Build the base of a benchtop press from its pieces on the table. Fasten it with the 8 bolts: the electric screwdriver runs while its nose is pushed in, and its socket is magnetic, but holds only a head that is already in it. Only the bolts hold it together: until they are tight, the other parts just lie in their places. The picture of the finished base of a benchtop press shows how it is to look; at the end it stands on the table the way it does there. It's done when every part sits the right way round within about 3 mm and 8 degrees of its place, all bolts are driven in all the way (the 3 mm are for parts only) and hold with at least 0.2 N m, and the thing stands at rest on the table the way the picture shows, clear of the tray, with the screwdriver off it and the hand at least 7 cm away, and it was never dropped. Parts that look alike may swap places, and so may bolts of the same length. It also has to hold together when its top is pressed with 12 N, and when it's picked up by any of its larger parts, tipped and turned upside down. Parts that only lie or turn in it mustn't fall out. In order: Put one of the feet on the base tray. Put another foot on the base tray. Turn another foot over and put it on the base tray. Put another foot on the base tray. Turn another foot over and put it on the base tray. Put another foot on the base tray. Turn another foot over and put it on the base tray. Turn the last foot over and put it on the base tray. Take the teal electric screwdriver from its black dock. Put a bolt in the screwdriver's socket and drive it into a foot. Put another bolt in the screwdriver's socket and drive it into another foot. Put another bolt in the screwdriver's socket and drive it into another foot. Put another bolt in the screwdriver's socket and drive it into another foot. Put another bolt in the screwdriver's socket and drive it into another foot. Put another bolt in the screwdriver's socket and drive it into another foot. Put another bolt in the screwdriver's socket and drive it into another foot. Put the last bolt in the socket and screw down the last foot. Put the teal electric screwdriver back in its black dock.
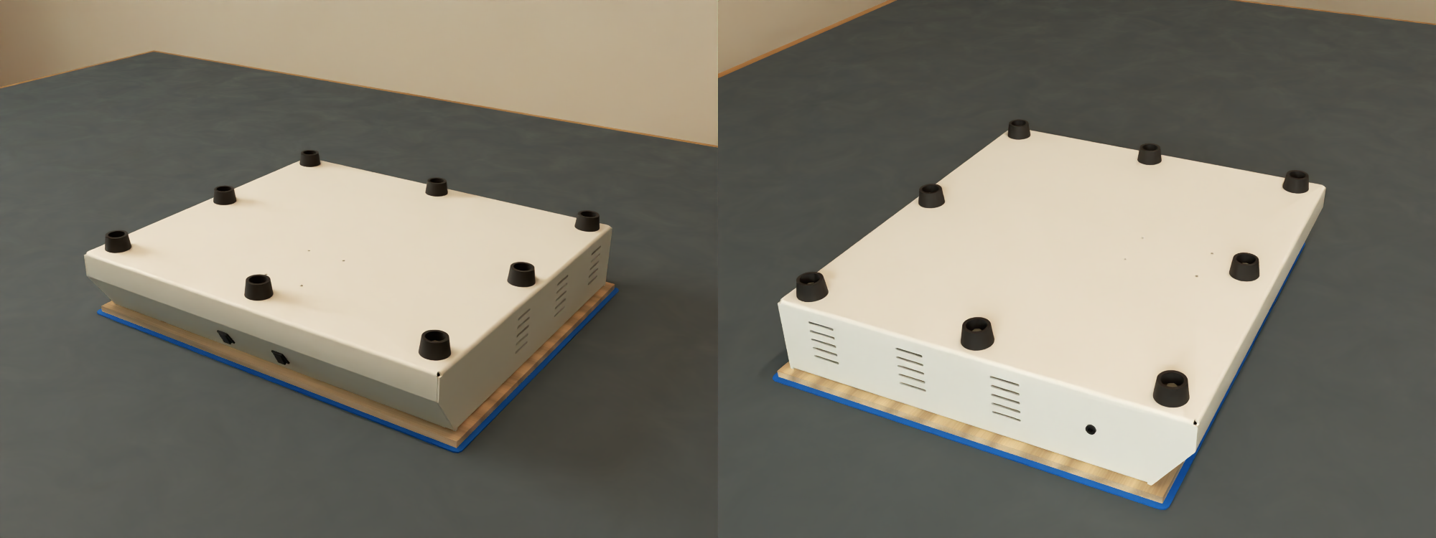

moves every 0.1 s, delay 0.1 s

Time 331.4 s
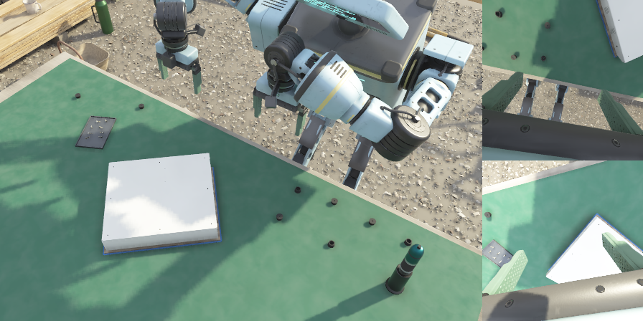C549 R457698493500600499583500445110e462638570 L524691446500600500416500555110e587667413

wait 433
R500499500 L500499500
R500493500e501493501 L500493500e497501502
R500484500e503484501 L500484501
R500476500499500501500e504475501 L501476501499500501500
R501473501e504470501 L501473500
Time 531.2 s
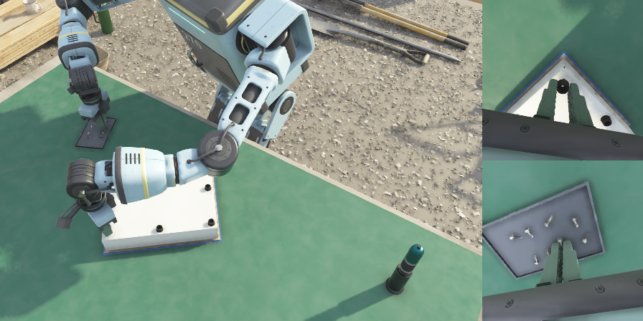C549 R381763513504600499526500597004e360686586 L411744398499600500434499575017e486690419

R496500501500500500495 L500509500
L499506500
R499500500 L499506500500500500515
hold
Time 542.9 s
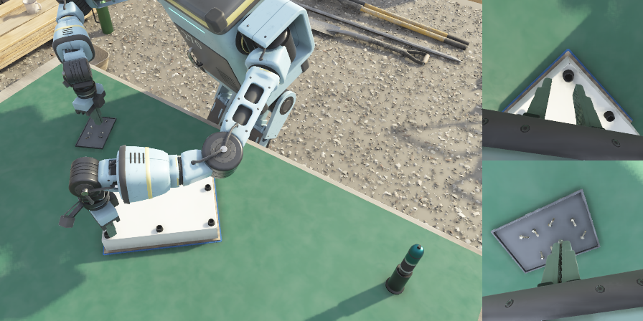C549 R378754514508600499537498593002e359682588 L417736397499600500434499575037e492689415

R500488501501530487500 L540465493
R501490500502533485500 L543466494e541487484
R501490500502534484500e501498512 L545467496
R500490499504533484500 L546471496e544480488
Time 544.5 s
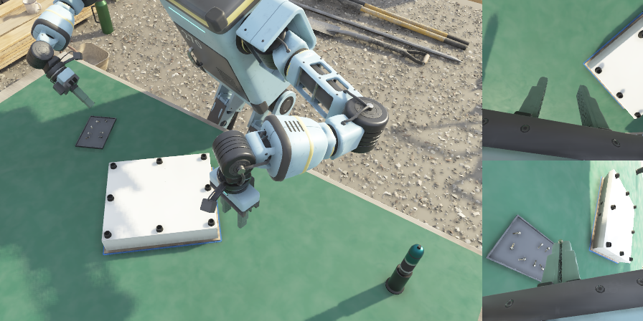C549 R377736513568562461534426442002e363683606 L502707384499600500434499576044e571661420

R498488498513524476500e502498510 L556500492500500500503e534476529
R498489499514523475500 L556499492
R497488499514522474500 L556499491
R497488499514521473500 L555501492
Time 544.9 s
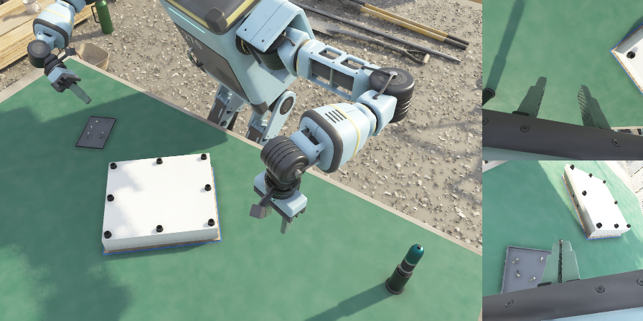C549 R376731512572545447483437424002e364683610 L526707381499600500435499576047e584651433

R496488498514521473500 L554502493500499499503
R496488498514520472500 L555502492
R497488498513517471500e508511511 L554502491500500500500
R497489499512515472500e510517511 L555501491
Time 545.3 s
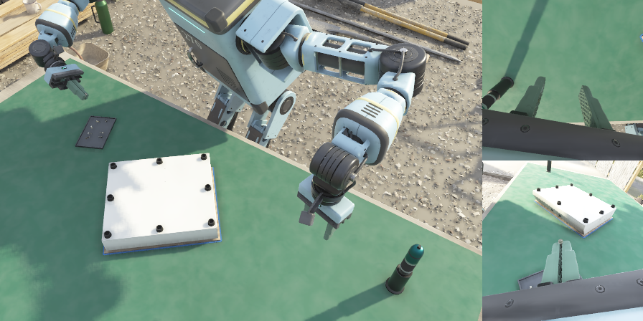C549 R374726511570528434441470425002e366685614 L550707377499600500434499575050e590645442

R497491499510513476500e511516511 L554500492500500500503
R497493499508511482500 L555499492
R498496500505508487500e506508507 L555499491
R499498500502504493500 L554500491
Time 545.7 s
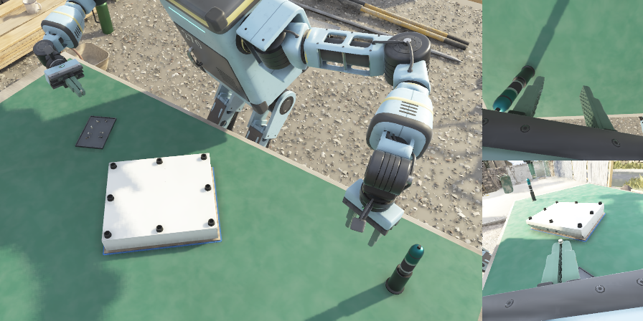C549 R373723511565517426425498434002e370689618 L574707374499600500434499575053e593643447

L553500492
R499499499500500500500 L551499493
R500500500 L546500493500500499503
L535500495
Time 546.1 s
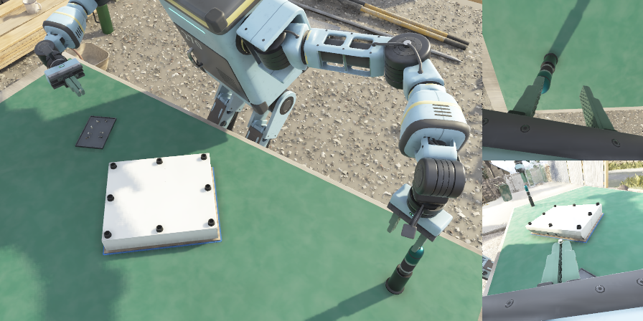C549 R373722511564516425424500435002e370690619 L595707370499600500434499575056e593645447

L523500496
L511500498
hold
L500500500
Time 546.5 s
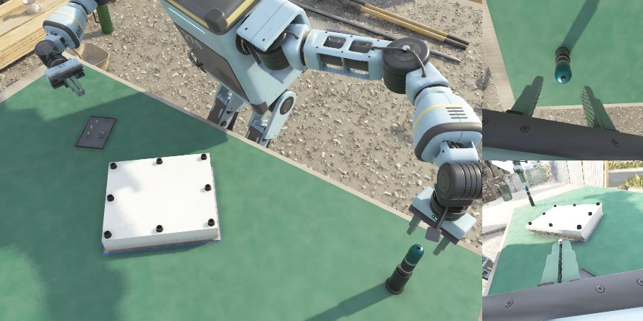C549 R373723511564516425424500435002e370690619 L601707369499600500434499575056e593646446

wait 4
L500501500
L500509500
L500517500
L500523500
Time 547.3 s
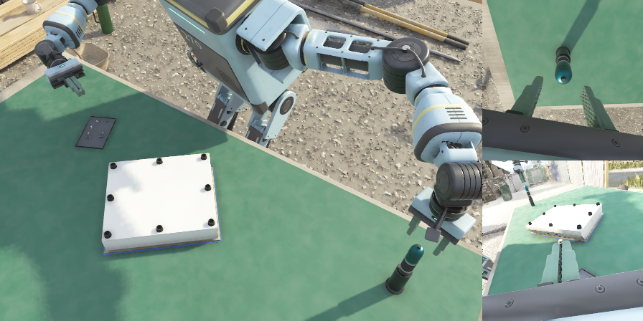C549 R373723511564516425424500435002e370690619 L602708370500600500434500575056e593646446

L500525500
L500525499
L500524499
L500524500
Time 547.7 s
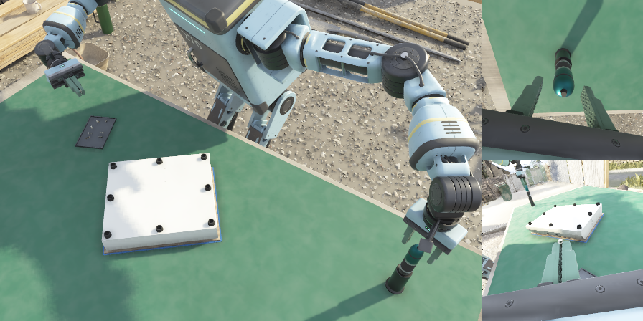C549 R373723511564516425424500435002e370690619 L602720369500600500434500575056e592650444

L499524500
L499522500
L500518500
L500510500
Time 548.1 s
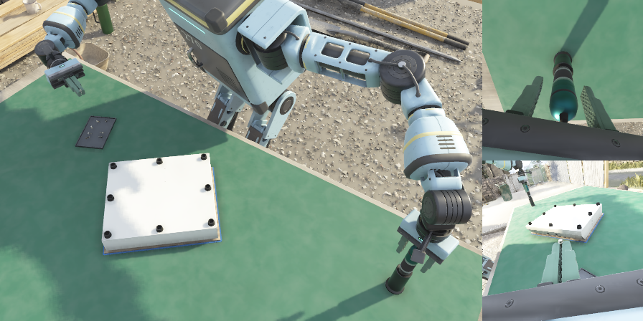C549 R373723511564516425424500435002e370690619 L601730369500600500434500575056e591652442

L500503500
hold
L500500500500500500460
L500500500500500500460
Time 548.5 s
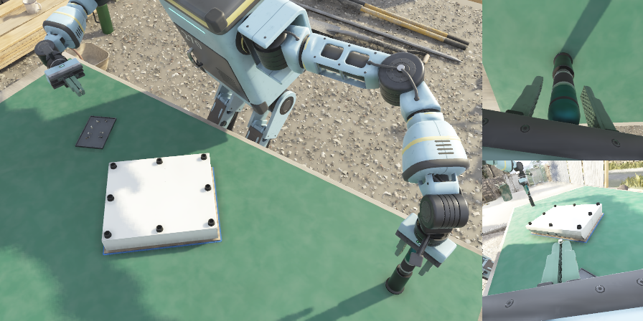C549 R373723511564516425424500435002e370690619 L601731369500600500434500575054e591652441

L500500500500500500460
L500500500500500500460
hold
hold
hold
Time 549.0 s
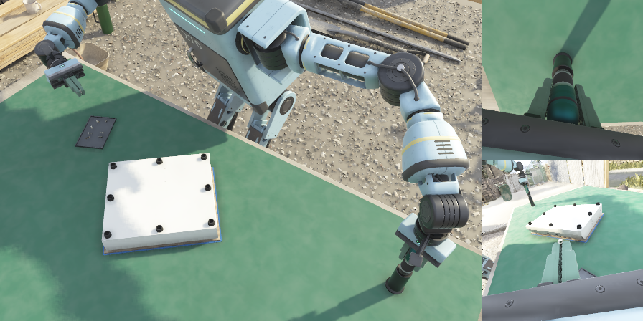C549 R373723511564516425424500435002e370690619 L601731369499600500434499575031e591652441

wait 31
R502501497 L501496500
R507502492e502508497 L501487500
R513503486e504515494 L500477501
R519503480e505520491 L499469500e504495507
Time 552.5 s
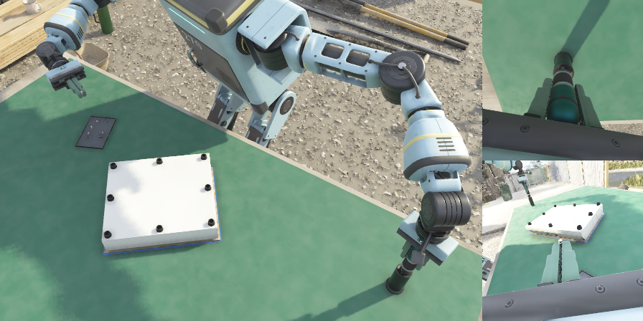C549 R376723508564516425424500435002e371693617 L601727369500600500434500575031e592651443

R524504475e505523487 L500465500
R528506469 L500465500
R530506466 L499465502
R531507466 L495463504
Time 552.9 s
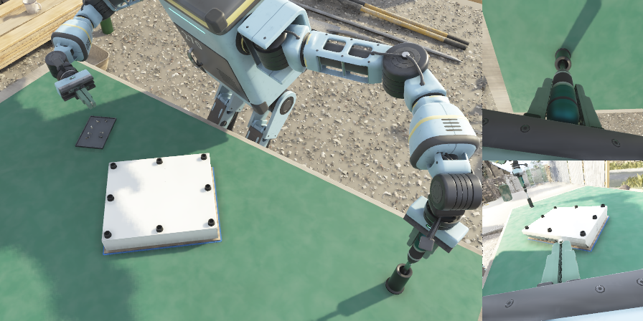C549 R387726495564516425424500435002e372702610 L601712370500600500434500575031e593648446

R529507468 L486465508
R526506472 L471472515500501500500
R521505477 L458481521500502500500
R515503483 L453490526500502500500
